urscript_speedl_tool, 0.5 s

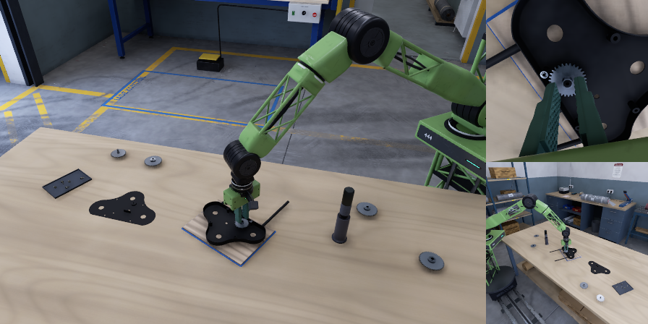R -1 890 912, 0 100 0, -77 0 -64, 19. Base. Camera 923, 0 59 81, 100 0 0

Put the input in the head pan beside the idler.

speedl(in_tool([0.000, 0.000, -0.070, 0.00, 0.00, 0.00]), a=5)
rq_move(132)
set_base([0.000, 0.000, 0.000])
